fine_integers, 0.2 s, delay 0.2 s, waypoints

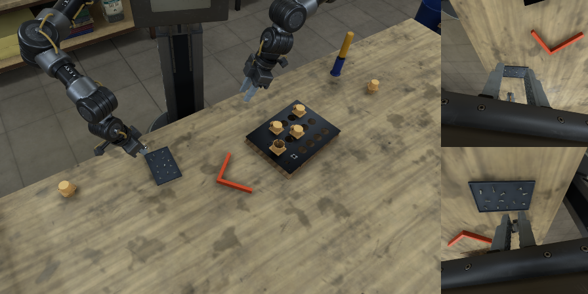R 551 -203 120, -22 35 -91, -86 -51 1, 13. L 489 163 266, 1 -37 -93, 100 5 -1, 34. Base. Camera 1264 -92 1047, -58 13 -80, 19 98 3
55144,-20296,11955,-25058,14310,5586,1277,48885,16328,26602,19642,20675,-3809,3378,0,0,0

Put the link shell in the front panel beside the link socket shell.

51962,-10474,14234,-22354,14990,8438,0,48168,8285,25530,19289,19396,-5089,3378,-3,0,-4
